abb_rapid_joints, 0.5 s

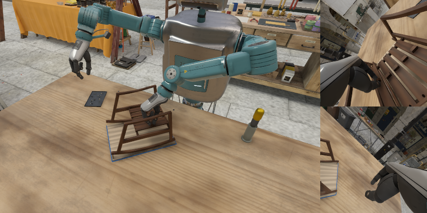R joints 139 69 -112 109 83 -69 41, 540 -350 287, 0 0 -100, 100 0 0, 12, tips 15 28 124, 15 66 125, 7 43 74. L joints 118 12 -115 102 62 -50 60, 529 -33 137, 12 13 -98, -74 68 0, 0, tips 15 -37 124, 16 -56 125, 6 -44 67. Torso joints 227. Base. Camera 989 238 678, -68 -34 -65, -46 89 1
T_ROB_R: MoveAbsJ [138.8,69.2,-112.3,108.7,82.9,-69.1,40.8], vmax, fine, tool0;
T_ROB_R: g_MoveTo 11.6;
T_ROB_R: Set_thumb [15.4,27.9,124.3];
T_ROB_R: Set_index [15.3,65.6,125.3];
T_ROB_R: Set_middle [6.6,43.3,73.9];
T_ROB_L: MoveAbsJ [117.9,11.8,-114.9,101.7,61.6,-49.7,60.3], vmax, fine, tool0;
T_ROB_L: g_MoveTo 0.0;
T_ROB_L: Set_thumb [15.5,-37.2,124.3];
T_ROB_L: Set_index [16.4,-55.6,125.4];
T_ROB_L: Set_middle [6.3,-43.6,66.6];
Set_torso [226.6];
Set_base [0.0,0.0,0.0];

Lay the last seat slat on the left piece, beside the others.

T_ROB_R: MoveAbsJ [138.8,69.2,-112.3,108.8,82.8,-69.1,40.9], vmax, fine, tool0;
T_ROB_R: g_MoveTo 11.5;
T_ROB_R: Set_thumb [15.3,28.0,124.3];
T_ROB_R: Set_index [14.8,66.2,125.5];
T_ROB_R: Set_middle [6.6,44.0,73.2];
T_ROB_L: MoveAbsJ [116.9,12.5,-115.1,102.3,60.0,-49.3,61.5], vmax, fine, tool0;
T_ROB_L: Set_thumb [16.2,-43.1,122.5];
T_ROB_L: Set_index [17.2,-49.9,123.5];
T_ROB_L: Set_middle [6.3,-43.5,66.9];
Set_base [0.1,0.1,0.0];
